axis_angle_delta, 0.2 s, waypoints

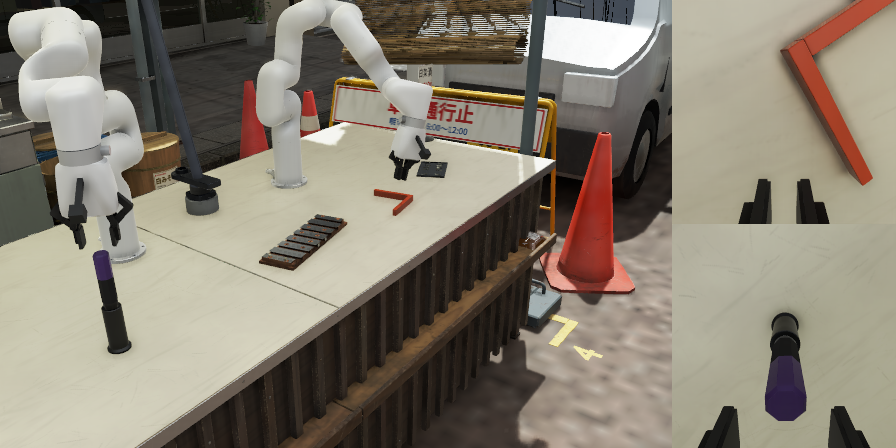R 435 -587 257, 0 0 -100, -68 -73 0, 54. L 422 476 67, -8 -26 -96, -35 -90 28, 15. Camera 1492 -1143 757, -58 70 -41, 78 63 -3

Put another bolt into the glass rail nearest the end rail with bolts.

left position: -0.6 5.1 -0.1; rotation: 0.44 0.12 0.89 11.2; gripper: 1.5
